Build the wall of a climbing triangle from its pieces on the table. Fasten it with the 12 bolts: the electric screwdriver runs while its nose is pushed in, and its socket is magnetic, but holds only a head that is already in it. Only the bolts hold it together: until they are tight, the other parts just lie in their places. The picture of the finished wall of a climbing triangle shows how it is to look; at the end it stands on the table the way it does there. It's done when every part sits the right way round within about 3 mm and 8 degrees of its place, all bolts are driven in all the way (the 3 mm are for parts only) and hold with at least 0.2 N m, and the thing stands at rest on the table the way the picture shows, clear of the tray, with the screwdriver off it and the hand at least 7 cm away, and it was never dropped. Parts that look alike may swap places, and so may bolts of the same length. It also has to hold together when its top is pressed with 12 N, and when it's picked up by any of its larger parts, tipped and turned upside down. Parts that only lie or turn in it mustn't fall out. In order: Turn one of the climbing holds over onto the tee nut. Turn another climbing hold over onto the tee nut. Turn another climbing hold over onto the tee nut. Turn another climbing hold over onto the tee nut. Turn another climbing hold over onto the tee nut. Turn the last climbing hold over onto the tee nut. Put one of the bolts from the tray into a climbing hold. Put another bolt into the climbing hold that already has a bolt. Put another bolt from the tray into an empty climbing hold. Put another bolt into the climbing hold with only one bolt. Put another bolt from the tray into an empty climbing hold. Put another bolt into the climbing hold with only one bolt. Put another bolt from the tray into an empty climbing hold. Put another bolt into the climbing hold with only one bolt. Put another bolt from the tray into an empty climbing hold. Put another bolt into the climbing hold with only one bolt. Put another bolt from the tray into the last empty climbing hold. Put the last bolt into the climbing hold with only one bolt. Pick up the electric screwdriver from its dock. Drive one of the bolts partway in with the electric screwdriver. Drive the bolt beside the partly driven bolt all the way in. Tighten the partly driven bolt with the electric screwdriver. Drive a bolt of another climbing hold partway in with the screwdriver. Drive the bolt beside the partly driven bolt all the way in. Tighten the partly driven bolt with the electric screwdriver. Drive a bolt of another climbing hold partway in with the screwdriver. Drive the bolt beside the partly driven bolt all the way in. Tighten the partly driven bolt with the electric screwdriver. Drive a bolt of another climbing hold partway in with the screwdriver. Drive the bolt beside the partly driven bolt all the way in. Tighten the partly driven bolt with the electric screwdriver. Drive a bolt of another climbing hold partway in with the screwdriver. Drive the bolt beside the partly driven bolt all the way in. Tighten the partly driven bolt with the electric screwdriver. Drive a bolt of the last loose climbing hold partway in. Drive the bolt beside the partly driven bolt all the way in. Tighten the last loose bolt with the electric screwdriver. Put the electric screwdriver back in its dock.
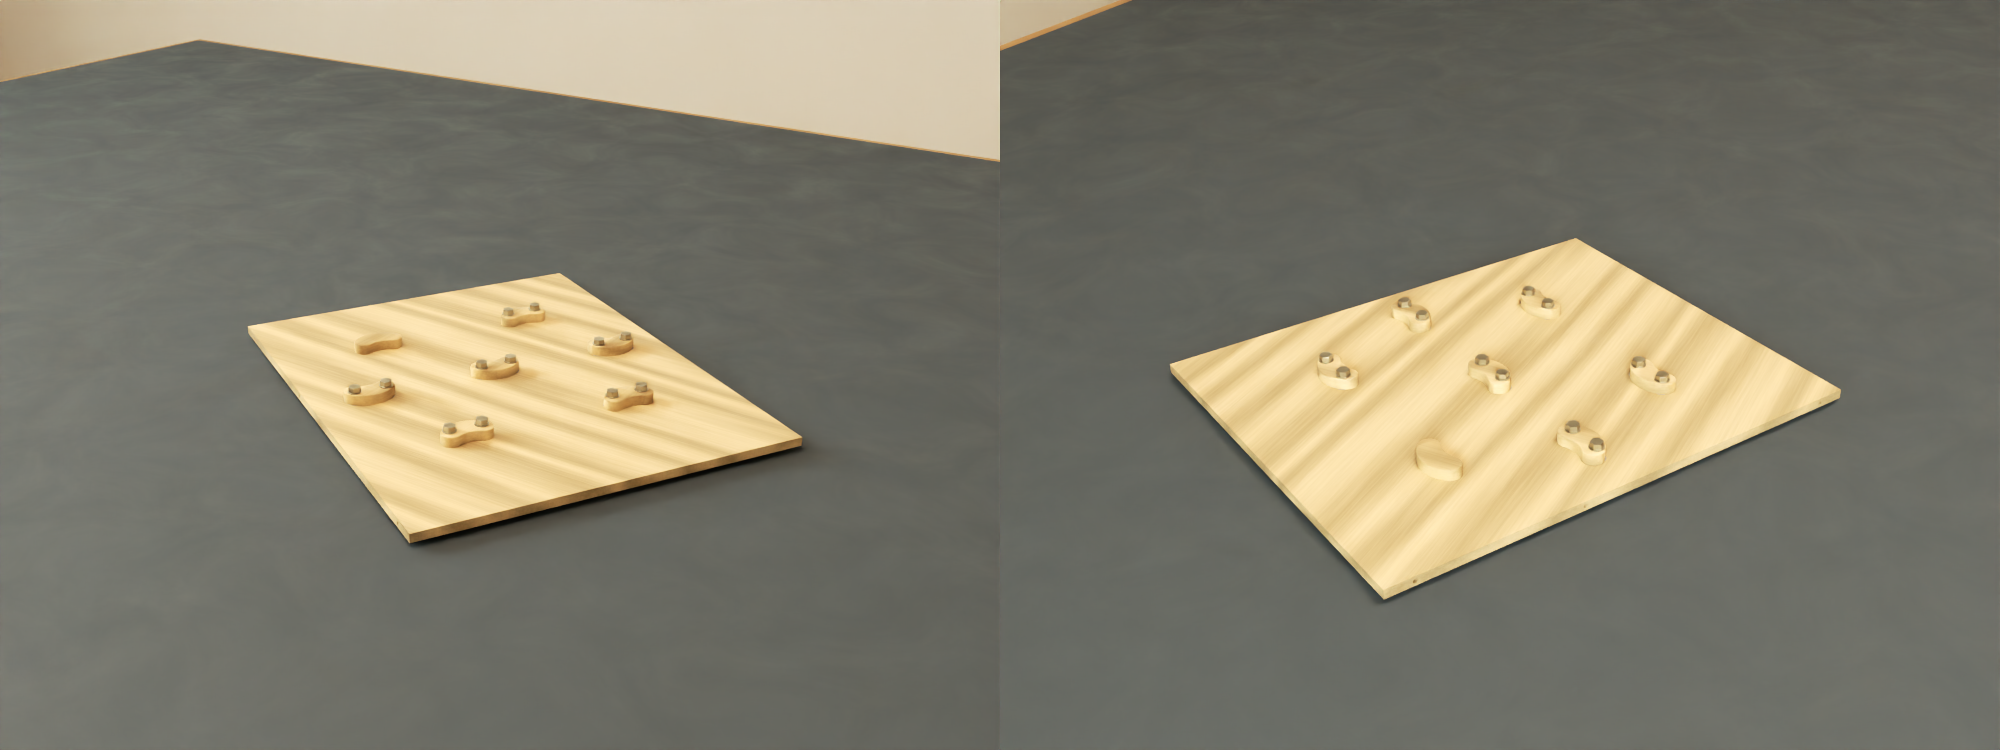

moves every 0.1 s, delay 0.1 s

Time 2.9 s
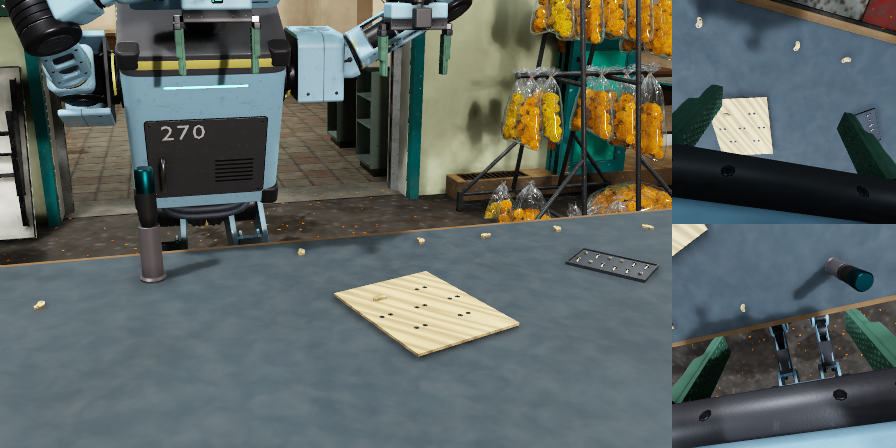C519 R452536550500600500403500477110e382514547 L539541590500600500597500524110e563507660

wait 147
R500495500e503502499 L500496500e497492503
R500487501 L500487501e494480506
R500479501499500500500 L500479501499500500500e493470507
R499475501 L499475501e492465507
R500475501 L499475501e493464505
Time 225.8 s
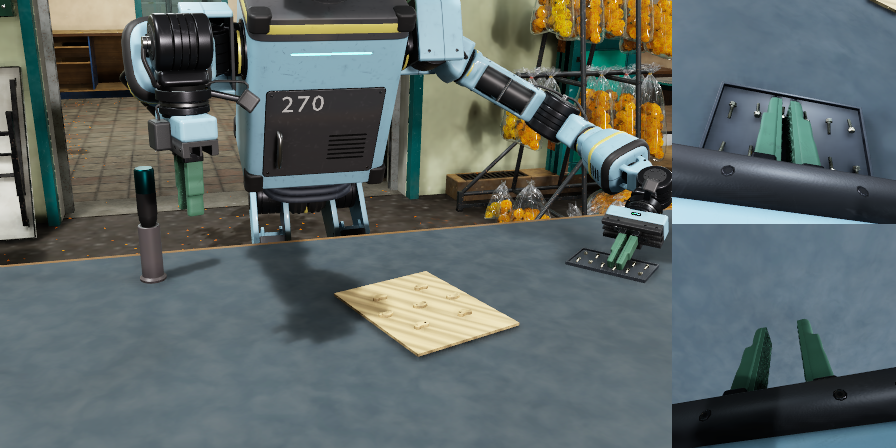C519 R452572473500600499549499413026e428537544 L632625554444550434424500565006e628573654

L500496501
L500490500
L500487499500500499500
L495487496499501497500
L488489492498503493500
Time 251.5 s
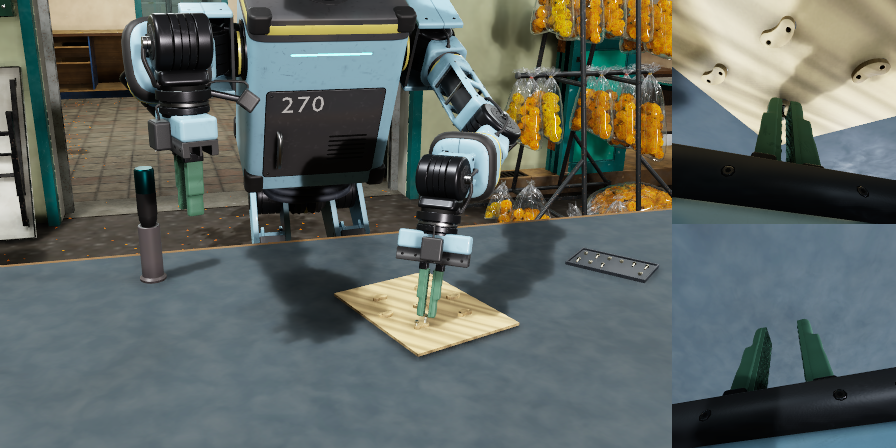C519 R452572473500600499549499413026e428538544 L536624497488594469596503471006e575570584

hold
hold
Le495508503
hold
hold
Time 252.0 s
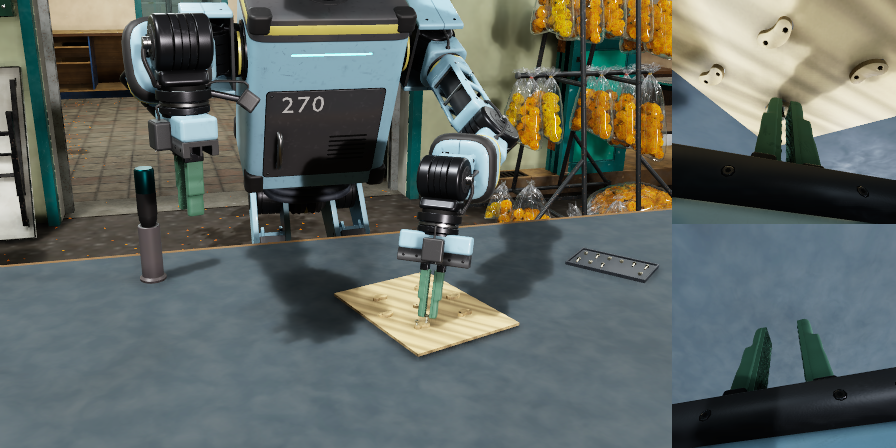C519 R452572473500600499549499413026e428538544 L536624497488594469596503471006e574572585

hold
hold
hold
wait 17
L499500501
L499501501
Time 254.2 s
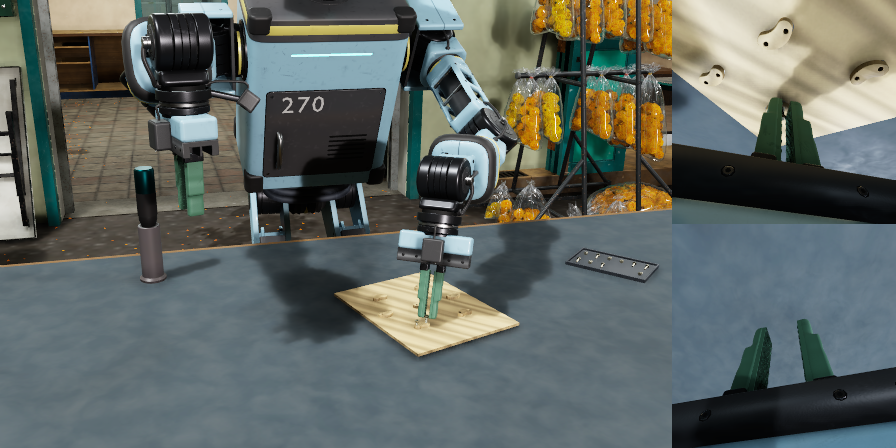C519 R452572473500600499549499413026e428538544 L536624497488594469596503471006e574572585

L500503501
hold
L500502500
hold
hold
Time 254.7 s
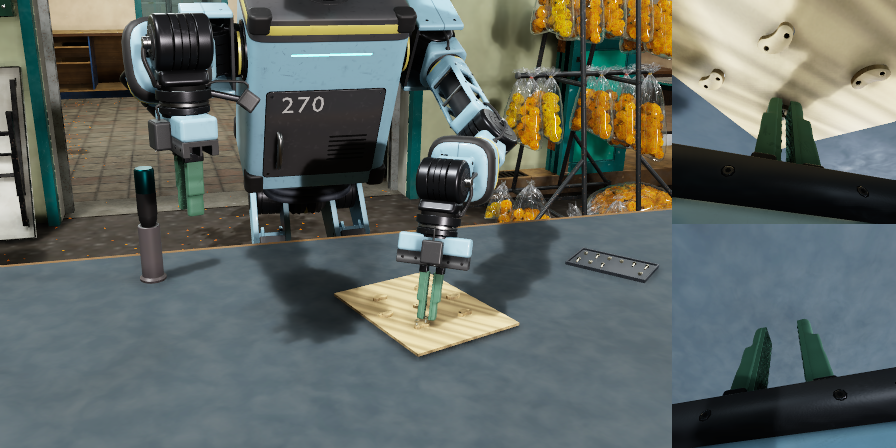C519 R452572473500600499549499413026e428538544 L536625498488594469596503471006e574572585

hold
hold
Le496504502
hold
hold
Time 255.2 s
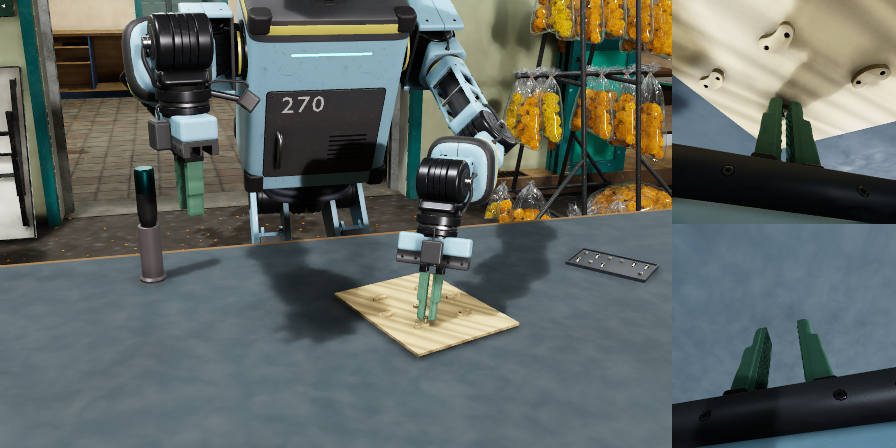C519 R452572473500600499549499413026e428537544 L536625498488594469596503471006e573573585

hold
hold
hold
hold
hold
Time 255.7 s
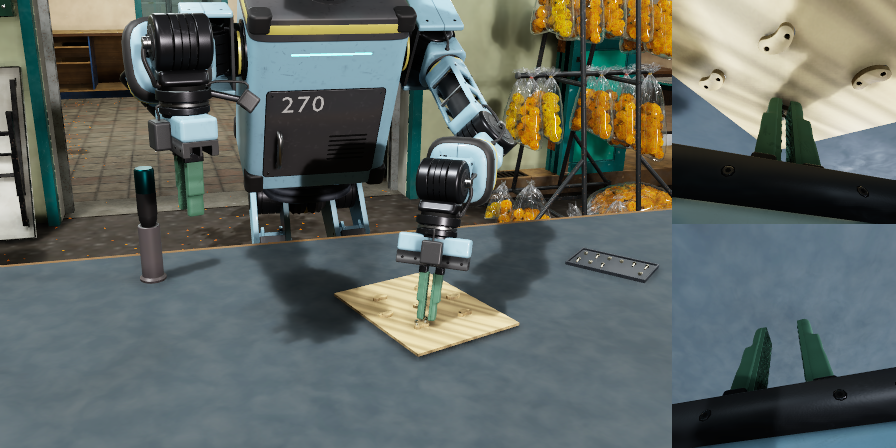C519 R452572473500600499549499413026e428537544 L536625498488594469596503471006e573573586

hold
hold
hold
hold
hold
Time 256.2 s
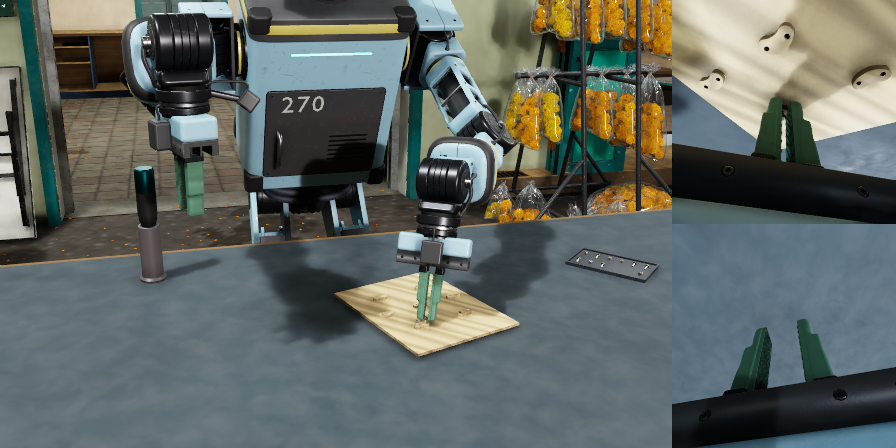C519 R452572473500600499549499413026e428537544 L536625498488594469596503471006e573573586

hold
hold
hold
hold
hold
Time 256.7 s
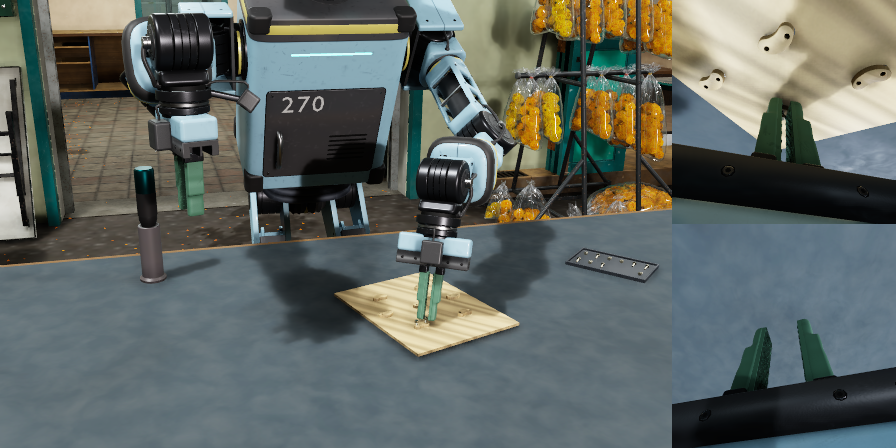C519 R452572473500600499549499413026e428537544 L536625498488594469596503471006e573573586

hold
hold
hold
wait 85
L500500500500500500506
hold
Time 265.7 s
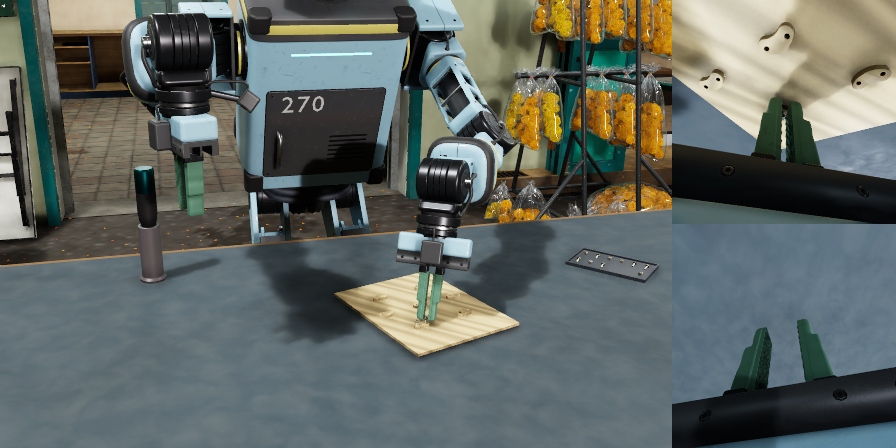C519 R452572473500600499549499413026e428537544 L536625498488594469596503471006e573573586

hold
L500498500
L500495500
L500491500
L501489500
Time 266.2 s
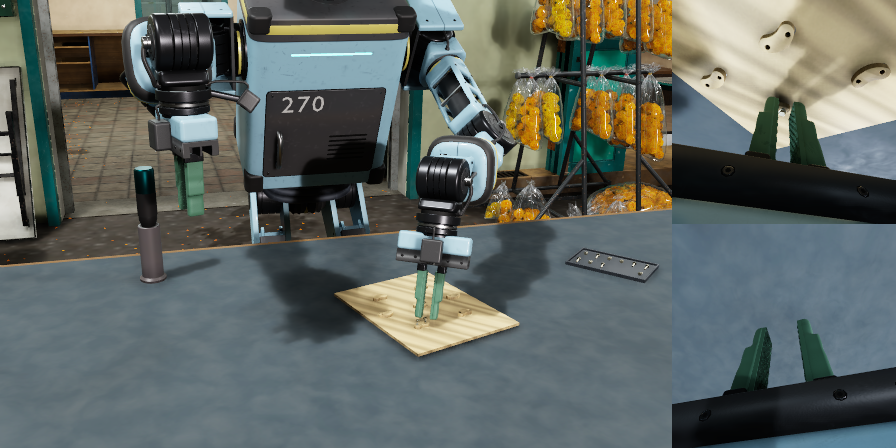C519 R452572473500600499549499413026e428537544 L536624498488594469596503471012e573573585

L504488502500497502500
L509489505499493504500
L516492511499486507500
L524495517499480510500
L530496520499476513500
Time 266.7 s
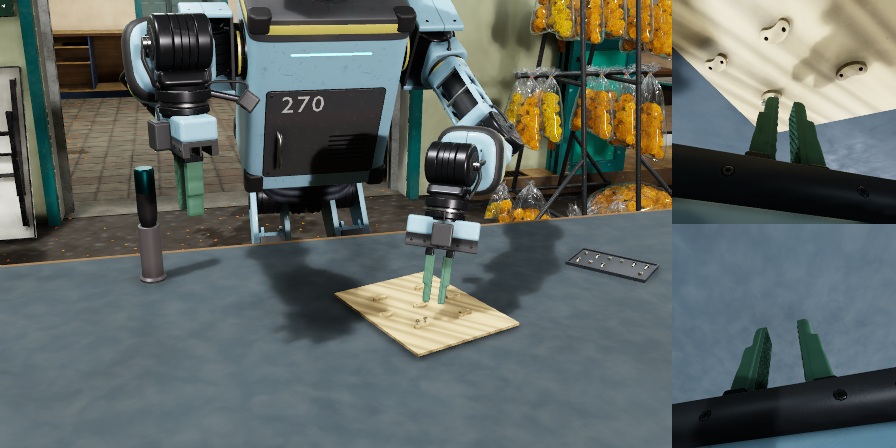C519 R452572473500600499549499413026e428537544 L541618501485593466599510487012e583577591

L532495521499474515500
L533495521499473517500
L533495521500473517500
L534496521501473518500
L534497521501474519500e521513535
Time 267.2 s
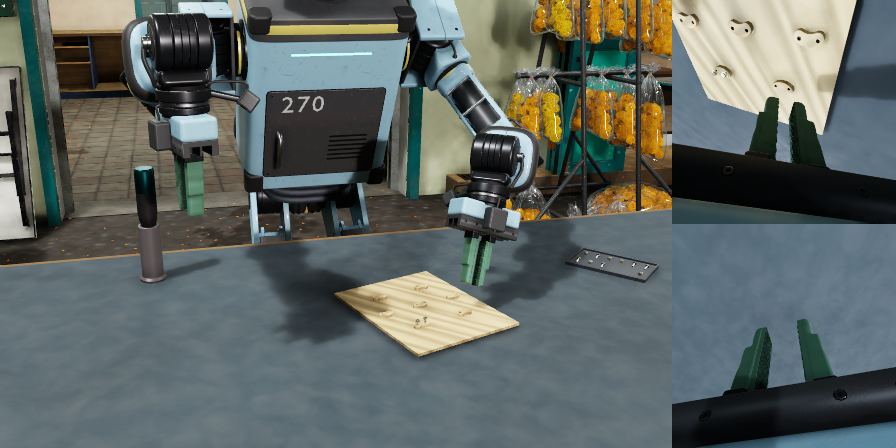C519 R452572473500600499549499413026e428537544 L559615512478587456586539534012e597587609

L534497522501475519500
L535497522502475519500
L535498523502476520500
L534499523503477521500
L534501523503477521500
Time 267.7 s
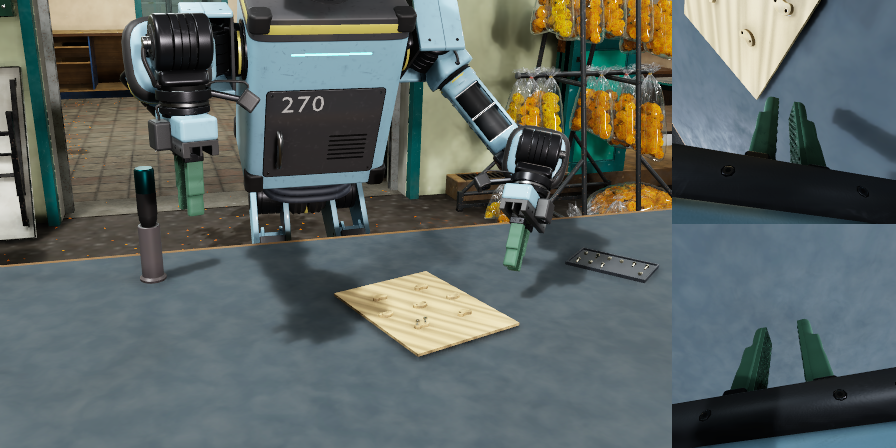C519 R452572473500600499549499413026e428537544 L579613525470579446541561567012e605593629

L534502523504477522500
L534501523504478522500
L535501522504478523500
L535502523505479523500
L535503523505480524500
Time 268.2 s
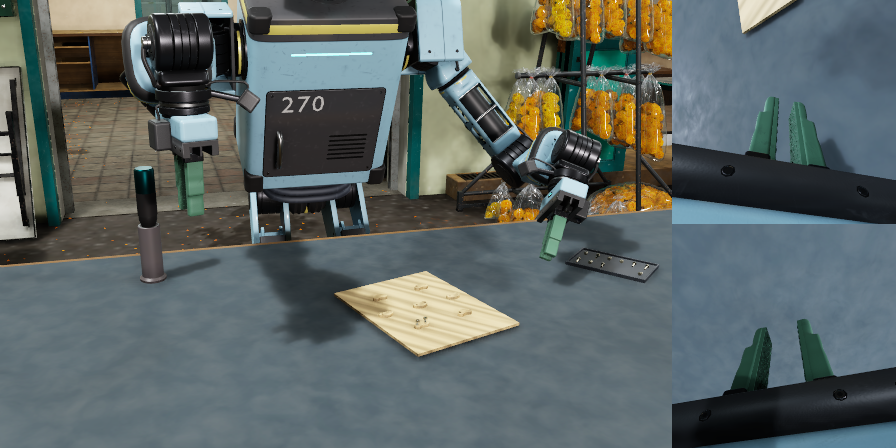C519 R452572473500600499549499413026e428537544 L598614537464569438482560578012e607597646

L534504523505480524500
L533505522506481525500
L532505521507482525500
L532506521507483525500
L530506520506485523500
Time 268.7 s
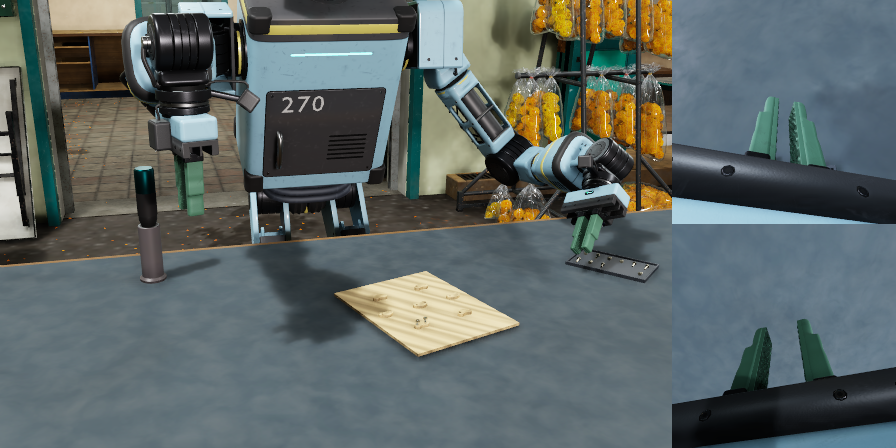C519 R452572473500600499549499413026e428537544 L616616549457558431433531567012e606599656

L527505518506487521500
L522506514505490517500
L515508510503493511500
L508510505502496506500
L503510502
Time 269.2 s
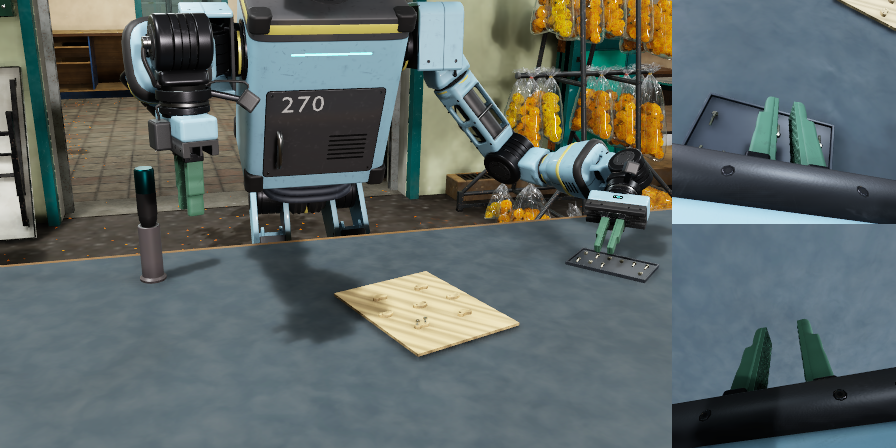C519 R452572473500600499549499413026e428537544 L628619557454550427416501553012e606599658

L501508500
L500506500
L500504500
hold
hold
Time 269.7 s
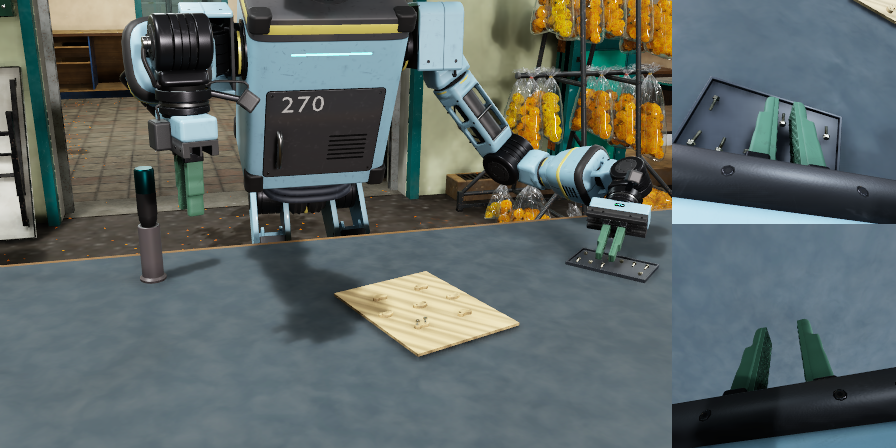C519 R452572473500600499549499413026e428537544 L629623557454550427415500553012e606599658

hold
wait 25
L499502501
L498505502499501500500
L498507501
L499507500
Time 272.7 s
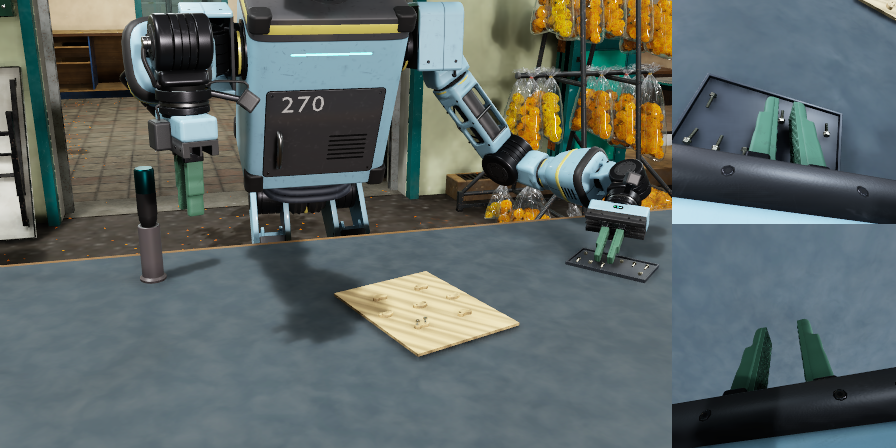C519 R452572473500600499549499413026e428537544 L628625558453550427416501554012e605600658

L500504500
L500502500500500500497
L500501500
L500501500500500500497
hold
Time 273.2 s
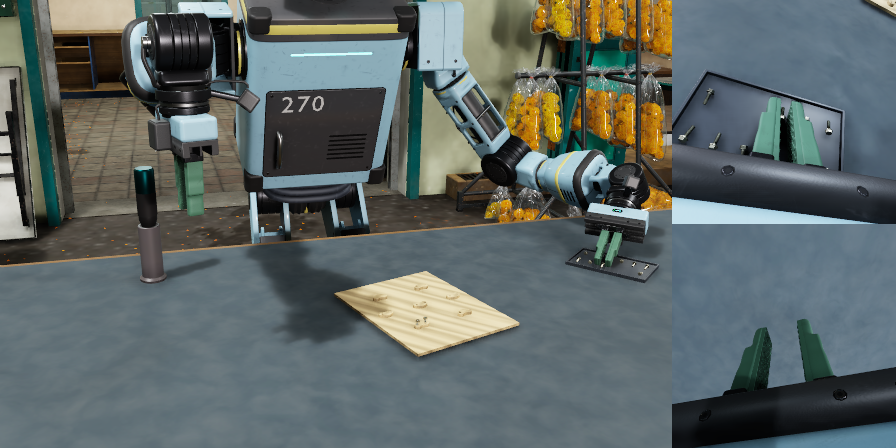C519 R452572473500600499549499413026e428537544 L628625558453549427416501554006e605600658

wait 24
L500500500
L501497500
L501493500
L500489500
L497488499500501498500
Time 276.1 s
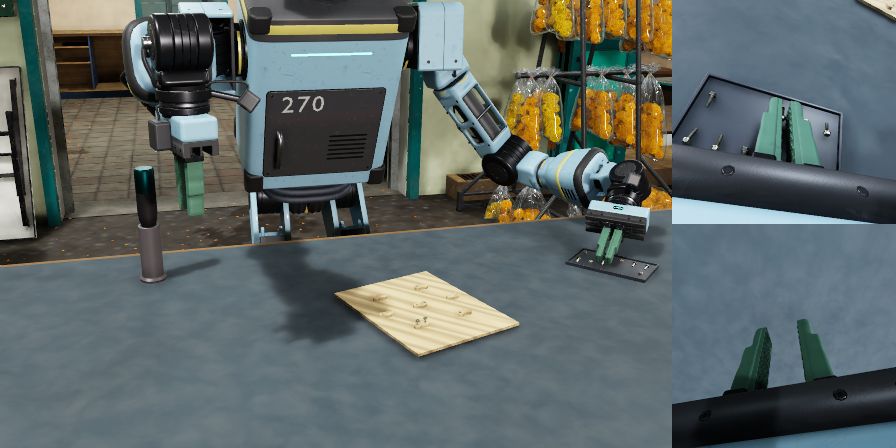C519 R452572473500600499549499413026e428537544 L628623558453550427416501554006e605600658

L492488495499502495500
L484490491498504490500
L474492487497508484500
L465493483496510479500
L459493480496512477500
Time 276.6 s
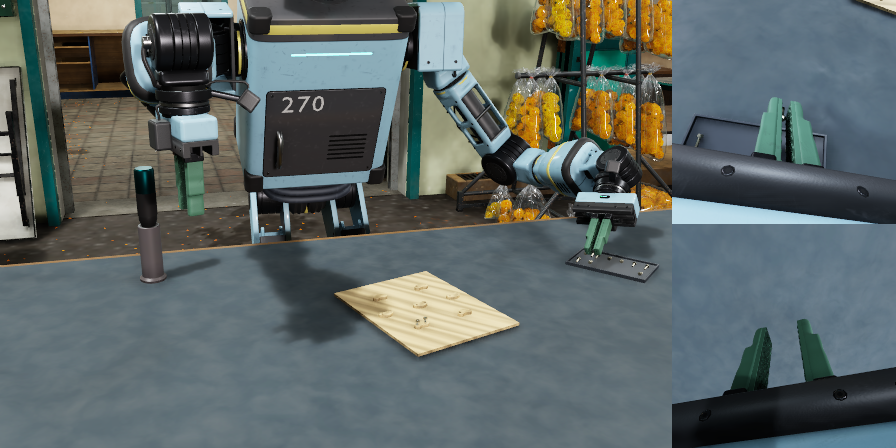C519 R452572473500600499549499413026e428537544 L617618552458557429425523562006e605600658

L457493480496514476500
L458492480496515475500
L459492480497515475500
L458493480498516476500
L458494480499516477500
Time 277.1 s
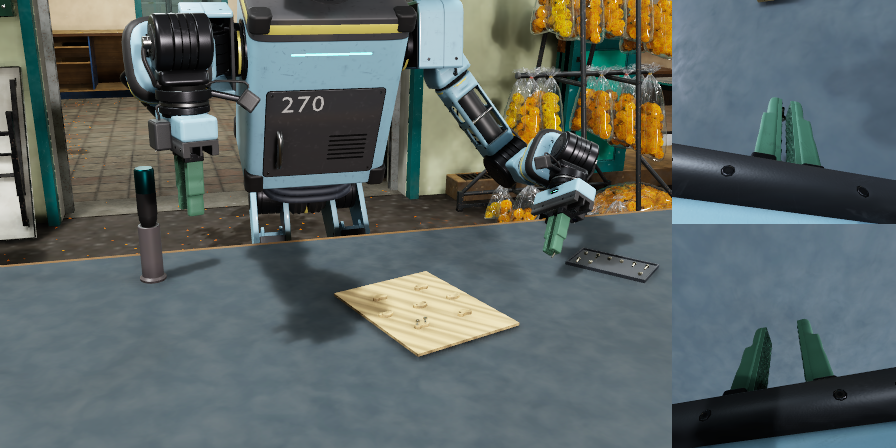C519 R452572473500600499549499413026e428537544 L596614542468569435459552575006e605600653

L459496480499517477500
L459497480499518478500
L458499479500518478500
L457500477501519478500
L457501477502520479500
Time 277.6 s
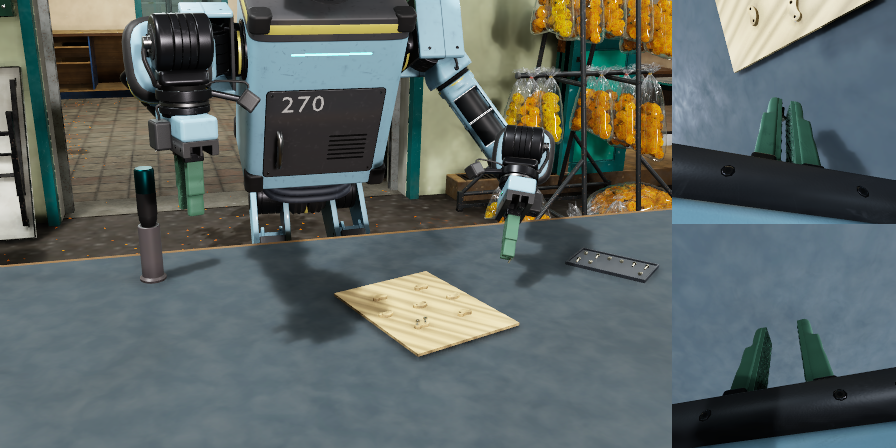C519 R452572473500600499549499413026e428537544 L573613531480579443510560579006e603597635

L458502478503520480500
L457501479503520480500
L457501480504521480500e479484456
L458504481505521481500
L458505481505521482500
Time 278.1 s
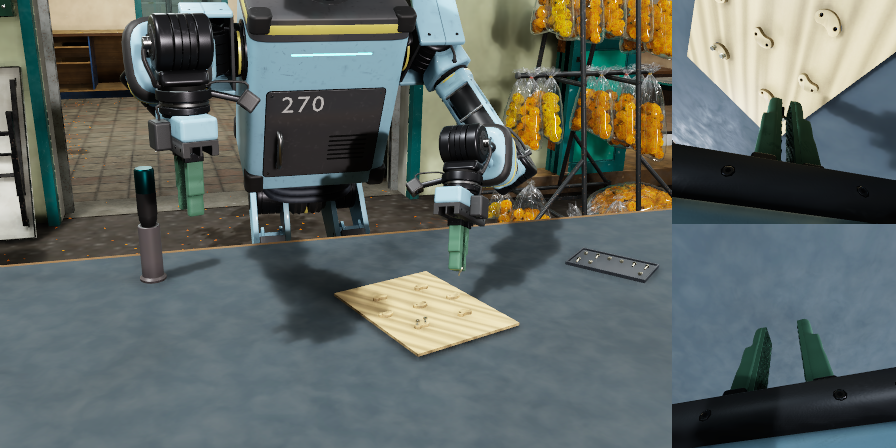C519 R452572473500600499549499413026e428538544 L547614518494589454564539566006e590589606

L458504480505522483500
L459504480506522484500
L460504480507522484500
L463504482507520486500
L470505486505516490500
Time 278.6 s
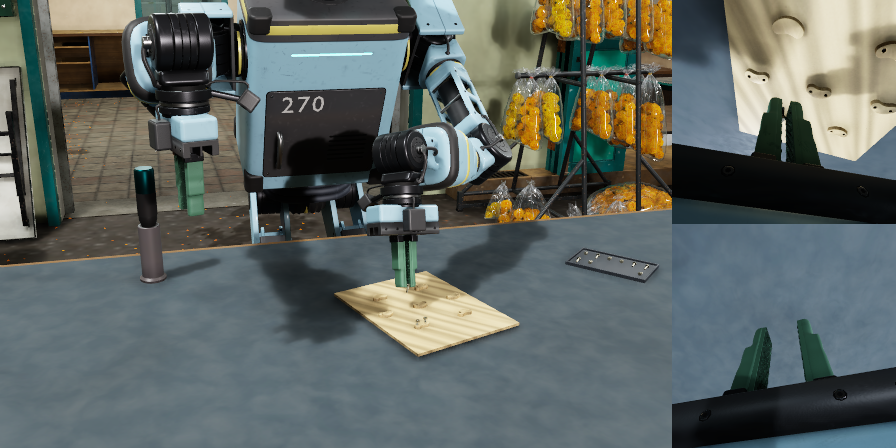C519 R452572473500600499549499413026e428537544 L525617508506594466593507536006e569577587

L479506491504512493500
L488506495502507496500
L495507497501503498500
L499508499
L500506500
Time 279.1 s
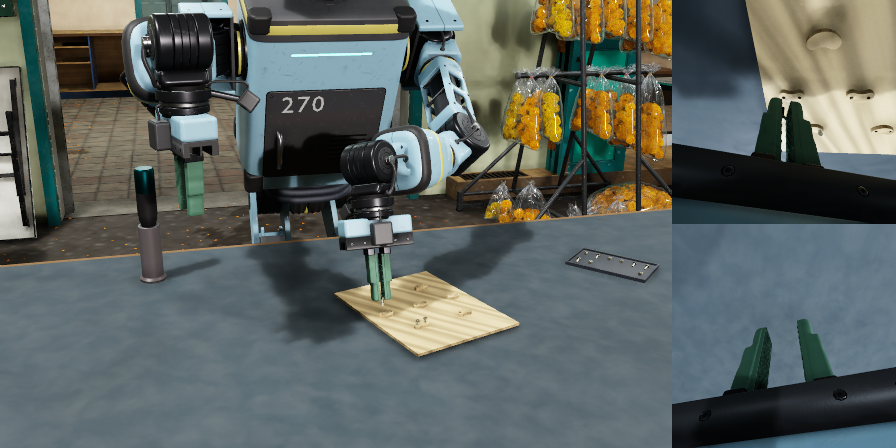C519 R452572473500600499549499413026e428538544 L519620505509595469597499524006e560574584

L501505501
L501503500
hold
hold
hold
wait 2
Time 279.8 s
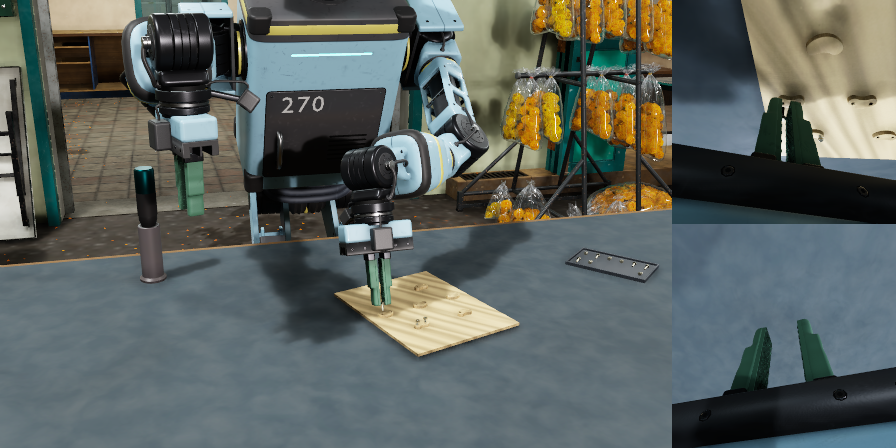C519 R452572473500600499549499413026e428538544 L519622505509595469597499524006e560574584

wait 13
L500501500
L500502500
L499503500
L499503499
hold
L501502500
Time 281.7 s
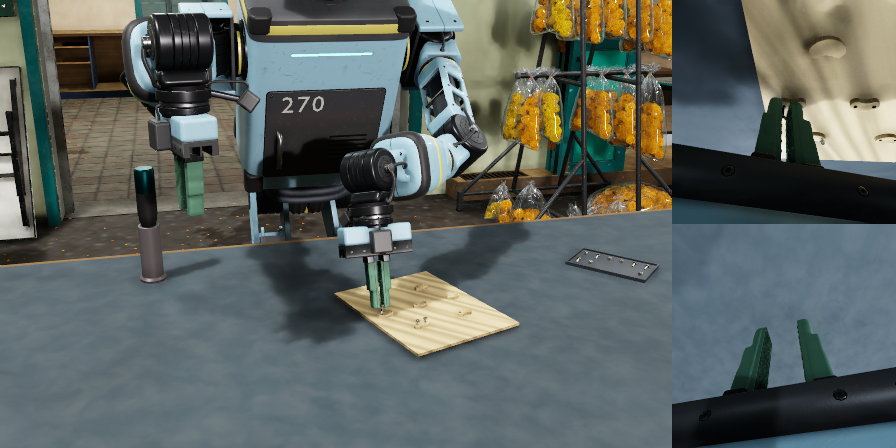C519 R452572473500600499549499413026e428538544 L519623505509595469597499524006e559575584

L501503500
L500503501
L500502501
L500502501
L500502501
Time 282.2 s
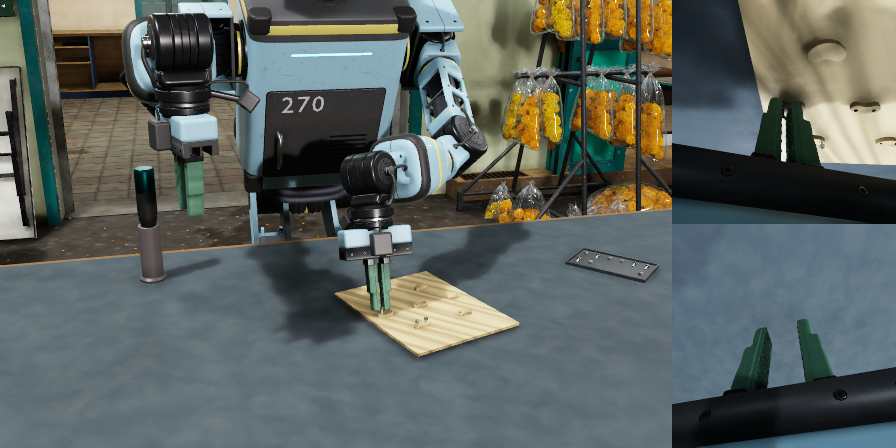C519 R452572473500600499549499413026e428538544 L519624505509595469597499524006e560575584

hold
L500501500
hold
hold
Le490511506
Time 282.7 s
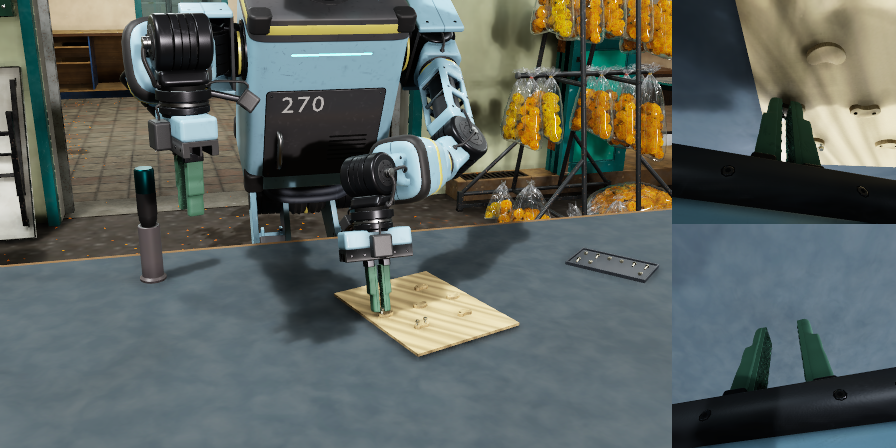C519 R452572473500600499549499413026e428538544 L519625505509595469597499524006e560575585

hold
hold
hold
hold
hold
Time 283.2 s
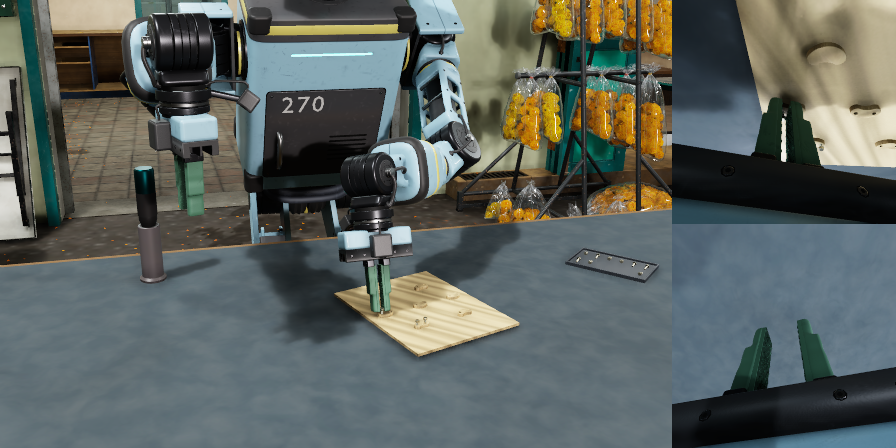C519 R452572473500600499549499413026e428538544 L519625505509595469597499524006e557578586

hold
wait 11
L500500500500500500506
hold
hold
hold
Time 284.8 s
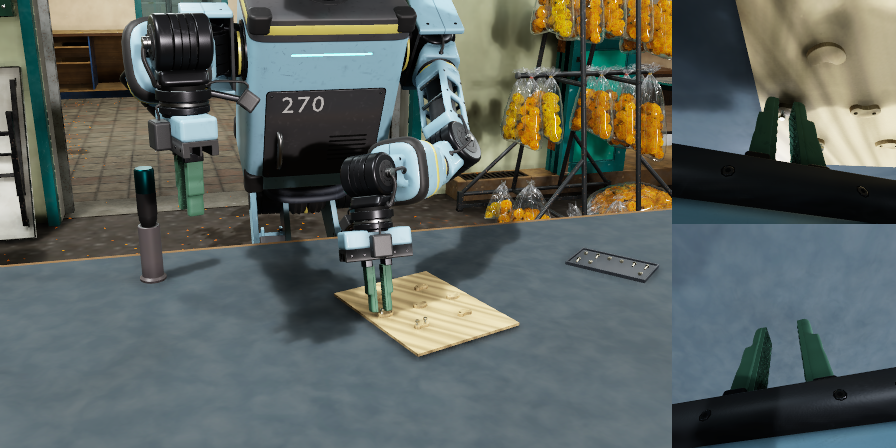C519 R452572473500600499549499413026e428538544 L519625505509595469597499524012e557578586

L500498500
L500496500
L500492500
L500488500
L503487501499498501500
